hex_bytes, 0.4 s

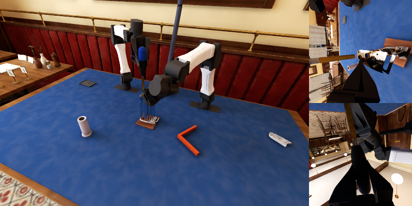R -43 226 609, 26 12 -96, 97 0 26, 34. L -24 370 592, -70 59 41, 51 81 -30, 0. Camera 560, 2 58 81, 100 -4 0

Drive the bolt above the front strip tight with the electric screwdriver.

7D77F580481B7D8809AE7800800800800800800FFF
